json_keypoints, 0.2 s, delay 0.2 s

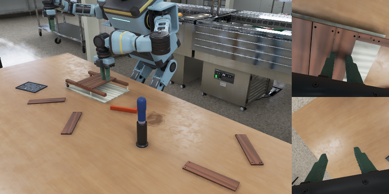R 441 -390 252, 0 0 -100, 26 97 0, 60. L 454 195 70, 0 1 -100, -13 99 1, 24. Base. Camera 1232 1317 619, -62 -65 -44, -72 70 0
{"right": {"points": [440.3, -390.3, 372.4, 430.5, -428.7, 252.2, 451.0, -351.1, 252.5]}, "left": {"points": [454.6, 194.2, 190.0, 451.1, 217.3, 70.2, 457.0, 173.6, 69.7]}, "base": [0.0, 0.0, 0.000]}

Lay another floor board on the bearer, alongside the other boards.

{"right": {"points": [446.4, -378.2, 367.5, 436.0, -416.3, 247.3, 457.8, -339.1, 247.7]}, "left": {"points": [453.1, 195.5, 205.0, 449.6, 218.7, 85.2, 455.5, 175.0, 84.7]}}
